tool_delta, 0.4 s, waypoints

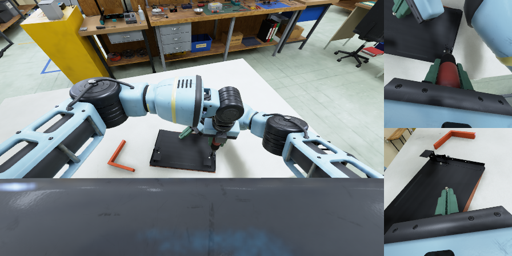R -50 564 329, -73 53 -42, -50 0 87, 2. L 96 453 235, 0 100 -2, 99 0 -11, 36. Base. Head 0 56. Camera 1364, 0 83 56, 100 0 0

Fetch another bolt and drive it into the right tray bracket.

R490500507500500500498 L500500503500500500464 B500500500
